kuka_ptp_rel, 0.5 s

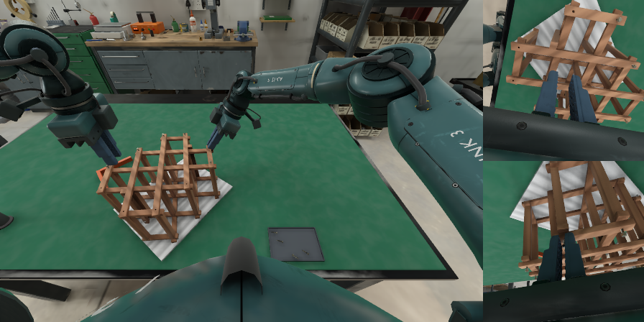R joints 102 -2 -126 51 -22 58 105, 550 95 185, -13 53 -84, -97 -23 0, 6. L joints 132 61 -124 114 -71 86 146, 401 290 273, 1 0 -100, 99 17 1, 16. Torso joints 376. Base. Head 0 45. Camera 111 0 547, 71 0 -71, 0 -100 0

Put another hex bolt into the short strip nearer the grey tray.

R: GRIP(21.0)
